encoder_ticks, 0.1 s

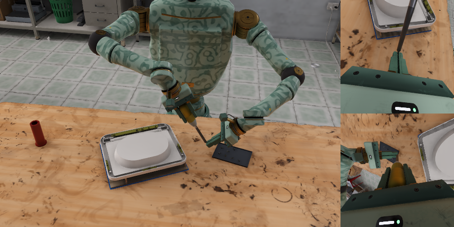R joints 103 21 -100 89 125 -64 65, 514 31 203, 0 50 -87, 26 -84 -48, 33. L joints 63 44 -71 88 123 -64 134, 512 118 74, 1 -72 -69, -100 0 -1, 2. Torso joints 287. Base. Camera 1470 75 937, -79 -10 -60, -12 99 0
3225,2285,914,3066,3467,1318,2790,33,2769,2546,1240,3055,3446,1316,3569,2,287,0,0,2048

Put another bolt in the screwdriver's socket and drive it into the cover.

3220,2281,913,3064,3460,1325,2790,0,2769,2546,1242,3056,3450,1317,3566,0,287,0,0,2048
